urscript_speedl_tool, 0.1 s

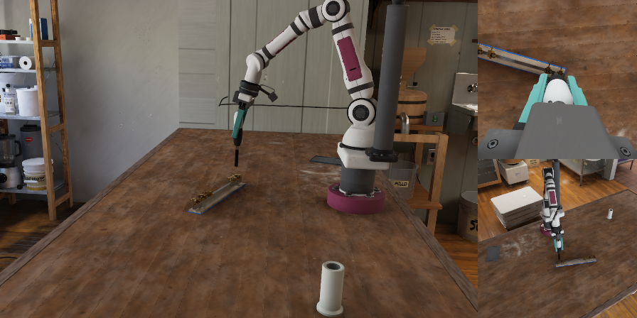R -1 286 1438, -25 97 6, 25 1 97, 30. Camera 470, 1 25 97, 100 -2 0

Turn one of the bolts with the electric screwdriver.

speedl(in_tool([0.006, 0.021, 0.021, 0.00, 0.03, 0.07]), a=5)
rq_move(191)
